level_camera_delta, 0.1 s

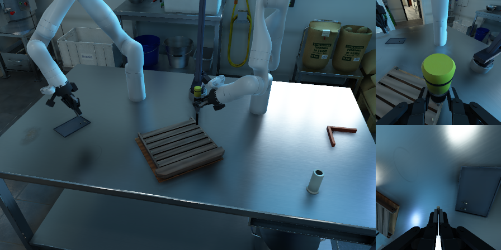R -506 794 1133, 33 94 -6, -75 30 59, 2. L 49 740 1123, -61 58 54, 66 0 75, 31. Camera 914, 0 61 79, 100 0 0

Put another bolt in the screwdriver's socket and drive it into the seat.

R513498487492485492498 L501504500500500500469
